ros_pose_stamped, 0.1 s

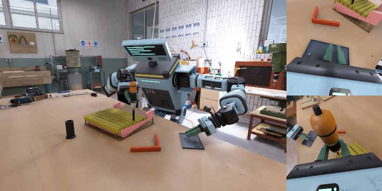R 610 182 944, 43 72 -55, 86 -51 0, 35. L 512 450 791, 46 -74 -50, -85 -53 -1, 13. Base. Camera 1240 719 1153, -78 -59 -22, -60 80 0
right_pose: {position: {x: 0.6100, y: 0.1818, z: 0.9440}, orientation: {x: -0.764, y: -0.438, z: -0.412, w: 0.234}}
right_gripper: {position: 0.0346}
left_pose: {position: {x: 0.5123, y: 0.4504, z: 0.7914}, orientation: {x: 0.755, y: -0.423, z: 0.439, w: 0.242}}
left_gripper: {position: 0.0131}
base: {forward: 0.0000, left: 0.0000, turn_left: 0.000}

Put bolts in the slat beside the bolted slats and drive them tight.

right_pose: {position: {x: 0.6107, y: 0.1802, z: 0.9436}, orientation: {x: -0.767, y: -0.438, z: -0.407, w: 0.234}}
right_gripper: {position: 0.0000}
left_pose: {position: {x: 0.5118, y: 0.4504, z: 0.7916}, orientation: {x: 0.755, y: -0.423, z: 0.439, w: 0.241}}
base: {forward: -0.0001, left: 0.0000, turn_left: 0.000}
